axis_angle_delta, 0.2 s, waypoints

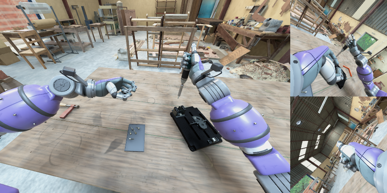R 646 -44 363, 45 88 14, 87 -47 12, 0, tips 54 100 78, 22 35 61, 5 32 59, -12 29 55. L 441 102 282, -25 -93 -27, -97 25 4, 5, tips 17 -33 106, 18 -61 108, 6 -44 74, -10 -40 66. Base. Head 10 42. Camera 182 15 515, 73 13 -67, 18 -98 0

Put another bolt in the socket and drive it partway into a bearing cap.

right position: -0.1 -3.6 -1.0; rotation: -0.06 -0.01 -1.00 8.5; thumb: 0.0 0.0 0.0; index: 0.0 0.2 -0.2; middle: 0.0 0.5 -0.3; ring: 0.0 0.3 -0.3
left position: 0.0 0.1 0.2; rotation: 0.91 -0.31 0.28 5.4; gripper: 0.4; thumb: 0.0 0.0 0.0; index: 0.0 0.0 0.0; middle: 0.0 0.0 0.0; ring: 0.0 0.0 0.0
base: 0.0 0.0 0.0
